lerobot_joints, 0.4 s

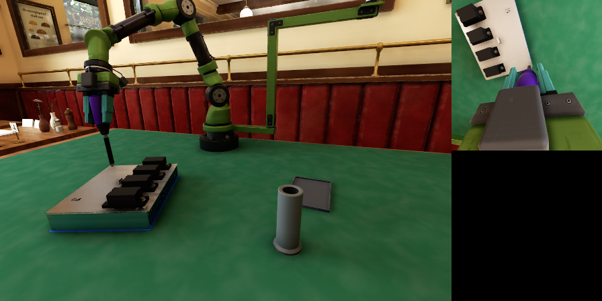R joints 52 16 27 102 -6 58 -63, 417 -162 186, 32 12 -94, 29 -96 -3, 41. Camera 831 410 283, -86 -40 -31, -40 91 -4
{"j1.pos": 51.6, "j2.pos": 16.5, "j3.pos": 27.3, "j4.pos": 102.3, "j5.pos": -5.9, "j6.pos": 57.8, "j7.pos": -63.2, "grip.pos": 43}

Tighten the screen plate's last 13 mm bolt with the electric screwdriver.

{"j1.pos": 50.3, "j2.pos": 17.2, "j3.pos": 26.8, "j4.pos": 101.8, "j5.pos": -7.6, "j6.pos": 56.6, "j7.pos": -61.3, "grip.pos": 1}
